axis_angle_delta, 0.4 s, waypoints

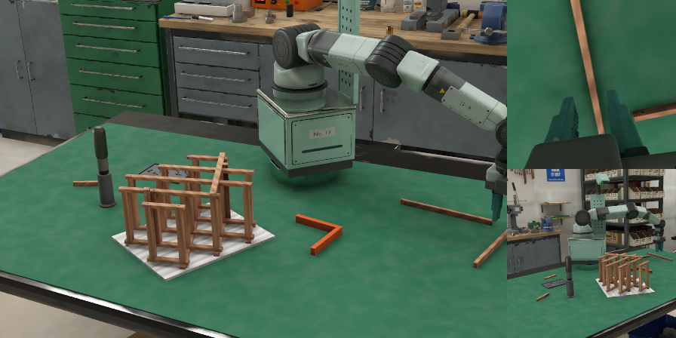R -297 556 62, 0 1 -100, 55 -83 -1, 33. Camera 739 1894 896, -27 -88 -40, -95 31 -3

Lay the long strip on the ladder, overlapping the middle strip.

position: 0.2 -0.5 -3.1; rotation: -0.04 0.00 1.00 0.3; gripper: 2.1
